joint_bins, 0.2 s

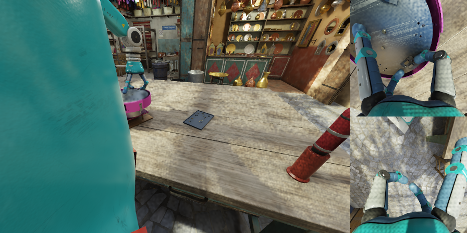R joints 67 70 -48 123 97 -101 73, 375 -272 279, 0 0 -100, 100 -9 0, 8, tips 0 -11 111, 96 0 109, 0 11 111, -96 0 108. L joints 37 112 -79 93 -61 55 114, 239 657 127, -7 -7 -99, -69 73 0, 32, tips 0 23 111, 92 0 112, 0 -23 111, -94 0 110. Torso joints 460. Base. Head 60 32. Camera 121 78 315, 42 74 -52, 87 -50 0

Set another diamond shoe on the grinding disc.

128 128 128 128 128 128 128 15 128 128 128 128 128 128 128 128 128 128 128 128 131 128 133 128 123 133 133 65 128 128 128 130 128 126 128 128 128 127 128 127 128 128 128 128 128 128
